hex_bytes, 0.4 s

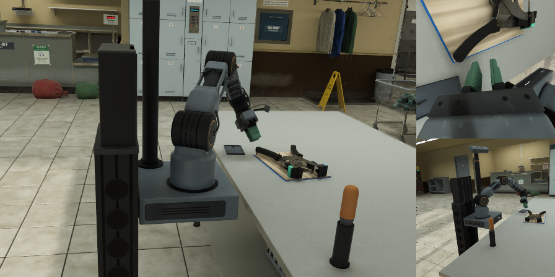R 215 476 1619, 42 76 -49, 16 -59 -79, 20. Base. Camera 567, 1 29 96, 100 -5 0

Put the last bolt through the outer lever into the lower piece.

76560F6FDA845A0D5FCA0800800800
